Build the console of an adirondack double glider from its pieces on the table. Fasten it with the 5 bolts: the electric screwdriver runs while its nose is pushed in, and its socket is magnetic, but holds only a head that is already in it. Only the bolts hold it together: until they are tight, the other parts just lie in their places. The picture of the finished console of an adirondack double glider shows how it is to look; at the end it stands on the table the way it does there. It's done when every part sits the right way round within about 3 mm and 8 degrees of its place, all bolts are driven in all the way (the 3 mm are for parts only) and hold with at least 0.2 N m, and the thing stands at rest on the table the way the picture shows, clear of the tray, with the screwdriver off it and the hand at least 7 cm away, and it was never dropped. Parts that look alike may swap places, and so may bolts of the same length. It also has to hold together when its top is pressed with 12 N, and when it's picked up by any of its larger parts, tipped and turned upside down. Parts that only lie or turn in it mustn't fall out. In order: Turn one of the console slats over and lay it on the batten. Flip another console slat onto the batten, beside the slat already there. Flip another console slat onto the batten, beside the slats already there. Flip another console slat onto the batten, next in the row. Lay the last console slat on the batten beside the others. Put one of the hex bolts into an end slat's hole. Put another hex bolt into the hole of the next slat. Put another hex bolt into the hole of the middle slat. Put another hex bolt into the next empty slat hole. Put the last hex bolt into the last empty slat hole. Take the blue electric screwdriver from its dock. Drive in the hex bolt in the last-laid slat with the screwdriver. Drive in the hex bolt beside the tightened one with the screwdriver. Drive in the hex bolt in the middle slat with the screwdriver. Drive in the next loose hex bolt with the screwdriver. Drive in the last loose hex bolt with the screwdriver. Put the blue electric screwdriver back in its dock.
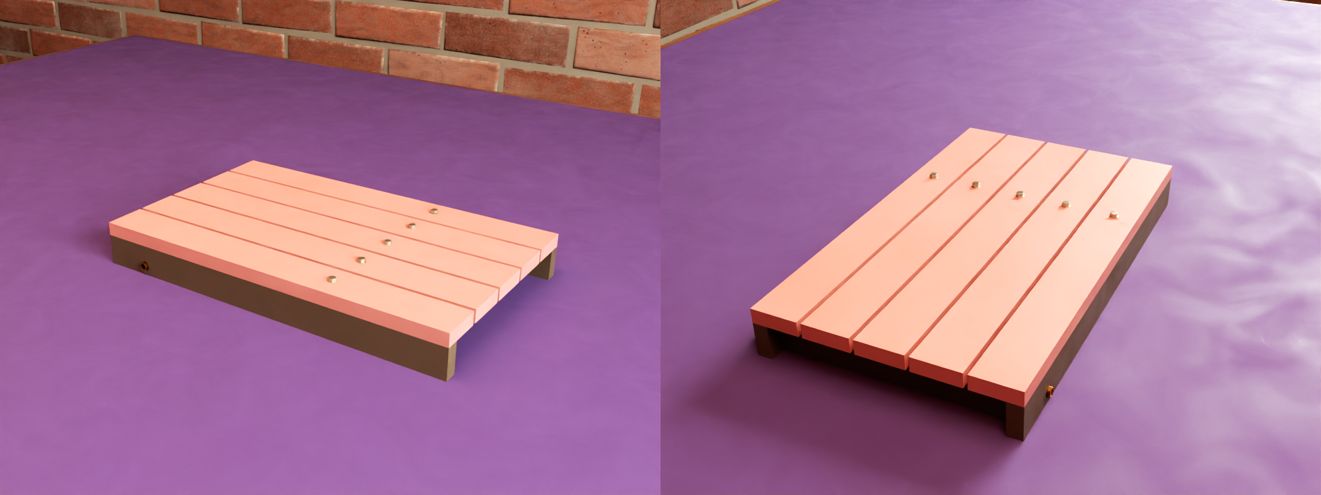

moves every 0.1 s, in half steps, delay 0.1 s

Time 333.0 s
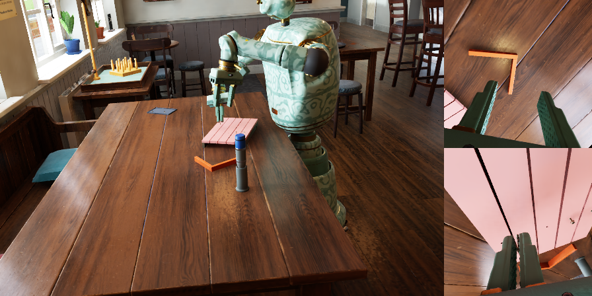C523 R488652689500581441597485479006e491620794 L492604597480598493414479453047e569564575

R537496451502458521500
R527496465501472516500
R513496482500486507500
R505498494
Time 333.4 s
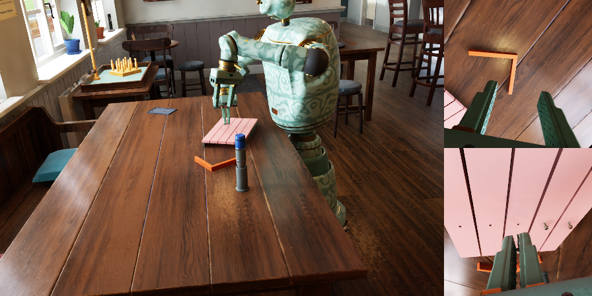C523 R495651679503582443600500505006e488621781 L492604597480598493414479453047e569564575

hold
hold
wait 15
R501504496500500503500
R502514487501498506500
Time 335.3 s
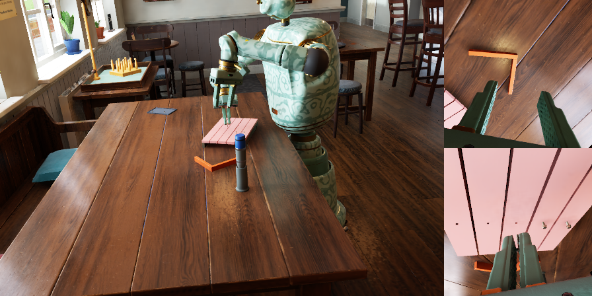C523 R495651679504582442600499506006e487621781 L492604597480598493414479453047e569564575

R502522484500498507500
R501522488
R501516496
hold
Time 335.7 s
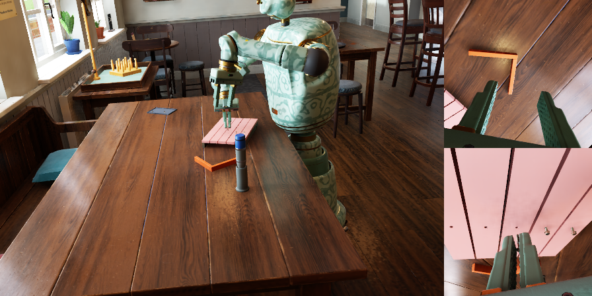C523 R495655676501582443600503507006e489623778 L492604597480598493414479453047e569564575

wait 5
R500500500
hold
hold
hold
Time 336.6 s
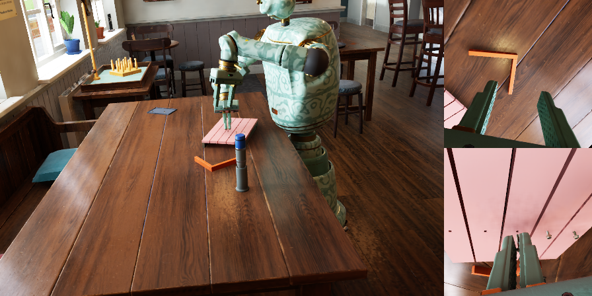C523 R495656676501582442600503507006e489624778 L492604597480598493414479453047e569564575

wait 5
R500502500
R500504500
R500504500
R500504500
R500504500
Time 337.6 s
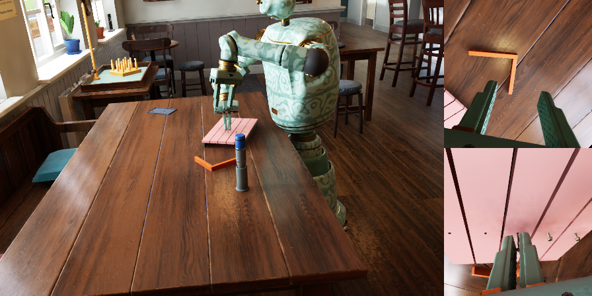C523 R495657676501582442600503507006e489624778 L492604597480598493414479453047e569564575

R500504500
R500506500
R500508500
R500500500
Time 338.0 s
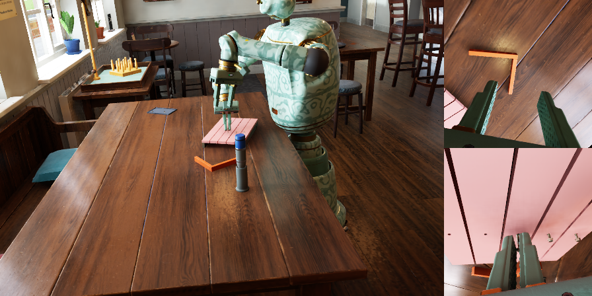C523 R495657676501581442600503507006e490624778 L492604597480598493414479453047e569564575

hold
hold
hold
hold
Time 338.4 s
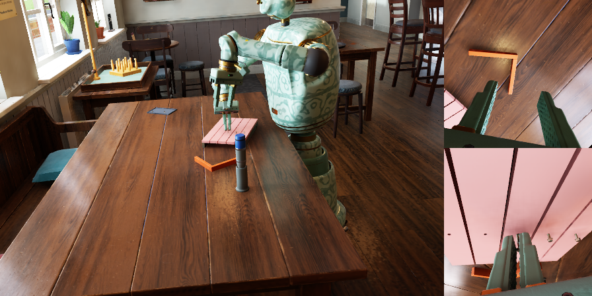C523 R495657676502582442600503507006e489624778 L492604597480598493414479453047e569564575

hold
hold
hold
hold
